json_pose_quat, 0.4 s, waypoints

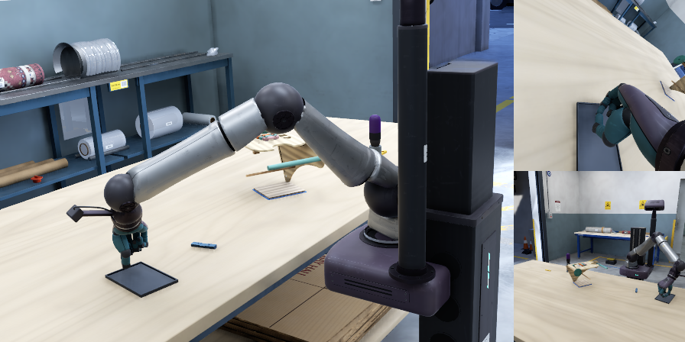R 518 385 22, -1 0 -100, 77 -64 -1, 0, tips 18 39 106, 19 51 108, 6 44 67, -10 41 60, -21 40 54. Base. Camera -556 1250 622, 60 -75 -28, -79 -60 -6
{"arm": {"position": [0.518, 0.385, 0.022], "rotation": [0.004, -0.906, -0.424, 0.003], "gripper": 0.000, "thumb": [0.018, 0.039, 0.106], "index": [0.019, 0.051, 0.108], "middle": [0.006, 0.044, 0.067], "ring": [-0.010, 0.041, 0.060], "little": [-0.021, 0.040, 0.054]}, "base": [0.000, 0.000, 0.000]}

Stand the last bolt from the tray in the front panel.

{"arm": {"position": [0.518, 0.385, 0.023], "rotation": [0.003, -0.906, -0.424, 0.004], "thumb": [0.019, 0.051, 0.099], "index": [0.021, 0.040, 0.100], "middle": [0.006, 0.045, 0.065], "ring": [-0.010, 0.042, 0.058], "little": [-0.021, 0.041, 0.053]}}
